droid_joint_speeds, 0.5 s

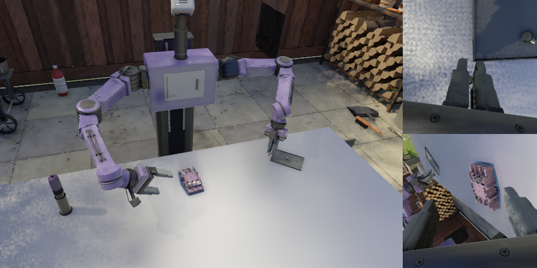R joints 87 45 85 60 1 -100 -145, 590 -202 140, -16 82 -54, -3 -55 -83, 86. L joints 124 88 46 122 63 79 137, 442 350 50, 21 -14 -97, 80 59 9, 10. Torso joints 651. Base. Camera 1320 -309 958, -74 25 -62, 29 96 4

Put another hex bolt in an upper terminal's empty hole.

[0.00, 0.00, 0.00, 0.00, 0.00, 0.00, 0.00, 0.09, -0.06, -0.13, -0.06, 0.30, -0.14, -0.58, -0.31, 1.00, 0.000, 0.000, 0.000, 0.000]
